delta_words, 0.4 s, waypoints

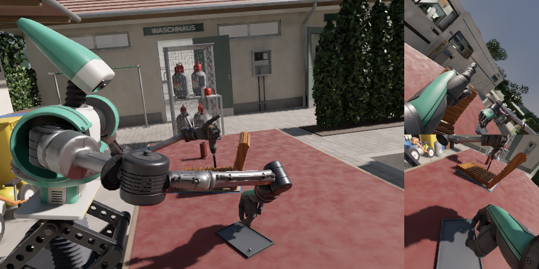R 80 455 746, -31 95 -2, -8 0 100, 0, tips 18 36 106, 19 58 108, 6 44 74, -10 40 66, -21 39 59. L 22 257 1153, 13 -5 -99, -98 17 -14, 0, tips 65 -95 79, 22 -38 72, 5 -41 76, -11 -35 73, -29 -43 75. Base. Camera 481, -2 22 97, 100 9 0

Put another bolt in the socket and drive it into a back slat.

R right 1 down 1 near 1 tipaway 0t500501500i500499500m500500500r500500499l500500500 L right 1 down 2 near 3 tipnear 1 cw 1 open 1t500500500i500500496m500500496r500499496l500501499 B500500499
